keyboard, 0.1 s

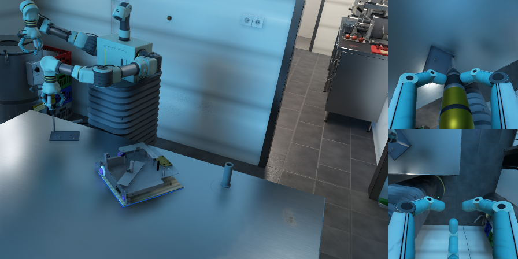R -821 677 2048, 1 100 0, -65 0 76, 36, tips 0 -26 133, 23 13 133, -22 13 133. L -645 879 1797, 0 100 1, -92 0 40, 28, tips 0 22 132, 16 -12 131, -23 -9 132. Base. Camera 1025, 5 46 89, 99 -11 0

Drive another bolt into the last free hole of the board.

L> d13 r3 s3 i1 j3 x15
